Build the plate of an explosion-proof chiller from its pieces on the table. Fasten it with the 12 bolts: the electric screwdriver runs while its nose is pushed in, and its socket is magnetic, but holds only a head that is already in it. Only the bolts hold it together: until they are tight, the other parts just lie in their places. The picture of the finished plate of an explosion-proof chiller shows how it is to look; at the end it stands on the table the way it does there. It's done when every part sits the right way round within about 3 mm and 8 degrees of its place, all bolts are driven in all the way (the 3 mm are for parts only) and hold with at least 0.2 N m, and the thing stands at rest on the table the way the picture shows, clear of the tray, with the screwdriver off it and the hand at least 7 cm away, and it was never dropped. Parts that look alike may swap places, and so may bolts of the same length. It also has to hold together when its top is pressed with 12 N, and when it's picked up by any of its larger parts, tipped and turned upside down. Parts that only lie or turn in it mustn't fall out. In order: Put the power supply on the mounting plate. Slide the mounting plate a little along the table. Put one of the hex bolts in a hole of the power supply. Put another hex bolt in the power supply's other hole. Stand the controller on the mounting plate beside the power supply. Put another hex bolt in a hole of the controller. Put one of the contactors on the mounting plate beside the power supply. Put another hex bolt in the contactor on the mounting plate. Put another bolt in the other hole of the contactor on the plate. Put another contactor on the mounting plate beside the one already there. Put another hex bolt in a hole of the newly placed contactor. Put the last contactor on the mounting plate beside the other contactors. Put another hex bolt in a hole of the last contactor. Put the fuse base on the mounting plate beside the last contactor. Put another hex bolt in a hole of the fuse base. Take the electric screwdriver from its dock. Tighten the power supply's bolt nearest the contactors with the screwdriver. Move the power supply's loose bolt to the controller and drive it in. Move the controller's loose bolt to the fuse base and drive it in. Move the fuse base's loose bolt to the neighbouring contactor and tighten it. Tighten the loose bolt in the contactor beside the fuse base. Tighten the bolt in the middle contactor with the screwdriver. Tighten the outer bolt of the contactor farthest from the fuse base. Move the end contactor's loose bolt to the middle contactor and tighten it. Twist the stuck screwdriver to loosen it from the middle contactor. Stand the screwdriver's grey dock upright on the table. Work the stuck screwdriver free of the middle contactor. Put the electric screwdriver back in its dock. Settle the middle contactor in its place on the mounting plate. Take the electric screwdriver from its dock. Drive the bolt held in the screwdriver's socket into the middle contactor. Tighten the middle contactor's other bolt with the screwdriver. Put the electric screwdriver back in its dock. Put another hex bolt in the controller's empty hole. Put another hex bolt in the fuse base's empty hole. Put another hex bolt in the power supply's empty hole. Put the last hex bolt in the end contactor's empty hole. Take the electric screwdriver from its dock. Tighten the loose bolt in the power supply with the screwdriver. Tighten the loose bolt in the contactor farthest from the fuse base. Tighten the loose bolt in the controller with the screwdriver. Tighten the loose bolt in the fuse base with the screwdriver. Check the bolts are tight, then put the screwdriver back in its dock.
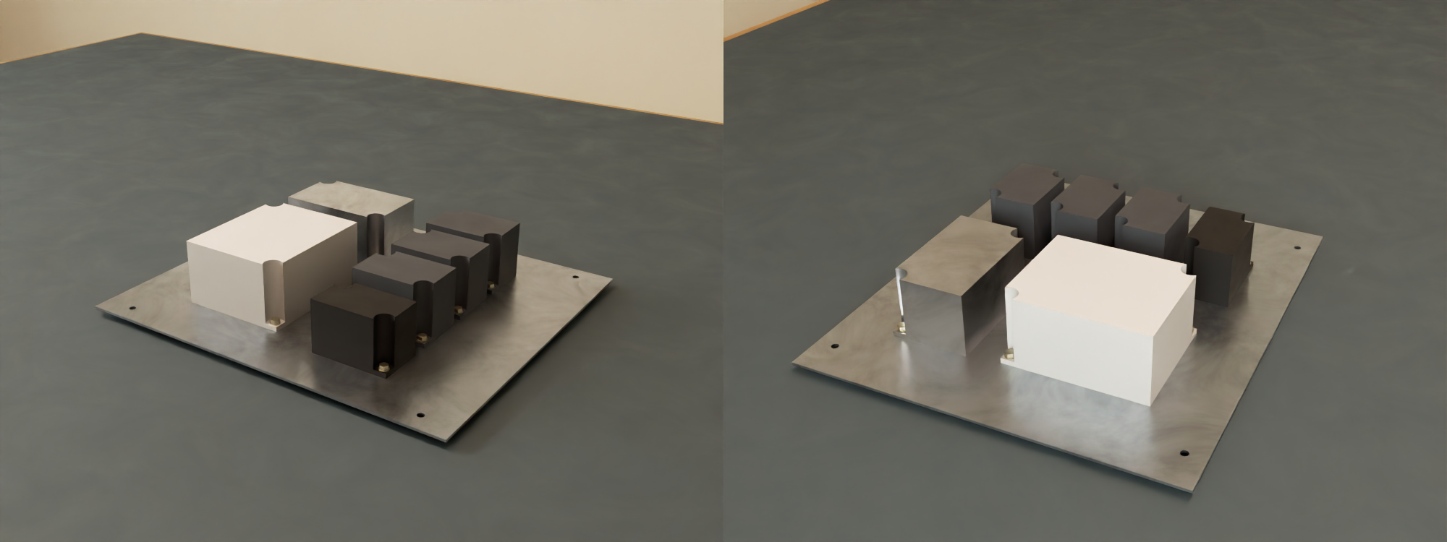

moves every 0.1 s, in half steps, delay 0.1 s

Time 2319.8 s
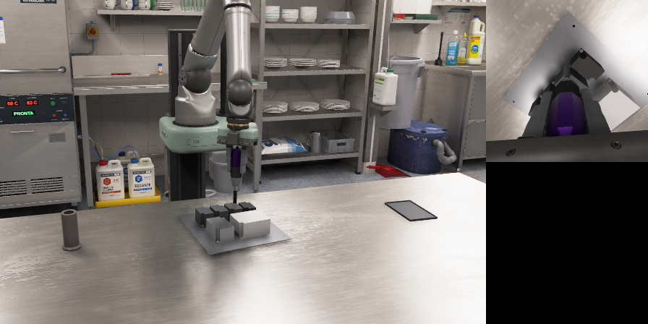C517 R498616599497600491594500467031e491479647

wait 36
R501496502
R501490502
R501482504
R501468507
R501454504
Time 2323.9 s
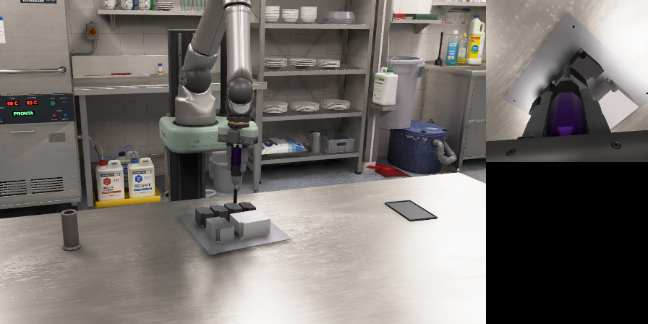C517 R498613600497600491594500467031e489476651

R505452493502500499500
R509458479506500498500
R512472458512500495500
R515484437513500494500
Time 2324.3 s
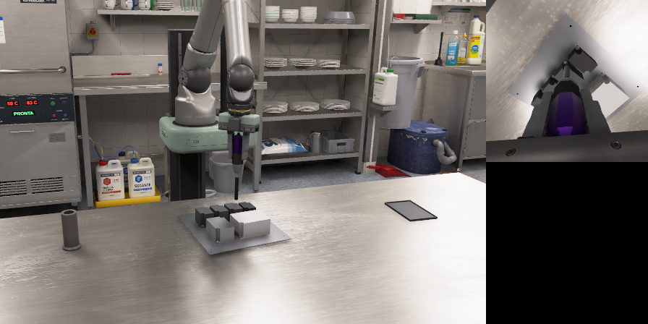C517 R499605598498600493594500466031e487474654

R516492429515500493500
R516496432515498493500
R509498448512500495500
R507498468506500498500
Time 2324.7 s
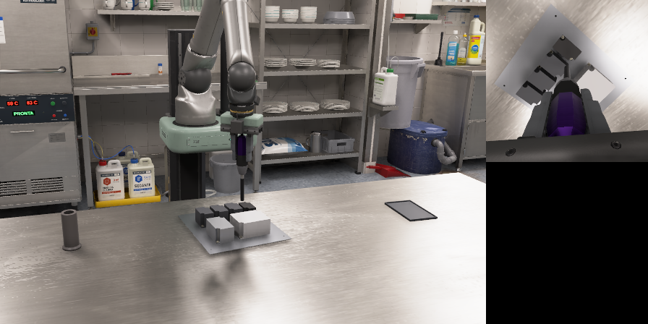C517 R503603582503600506594499467031e487481641

R504498486502500499500
hold
hold
hold
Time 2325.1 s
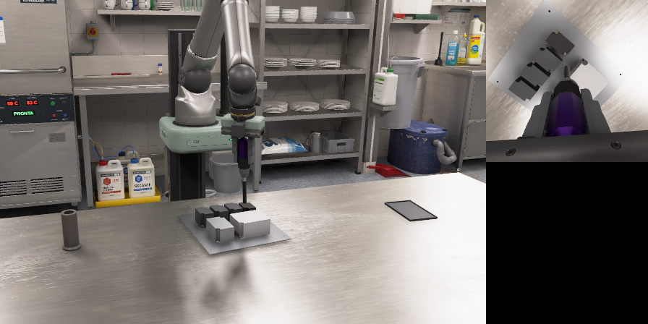C517 R503603579504600508594499467031e488482639

hold
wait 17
R502500509498500501500
R505502522494500502500
R508512528494500502500
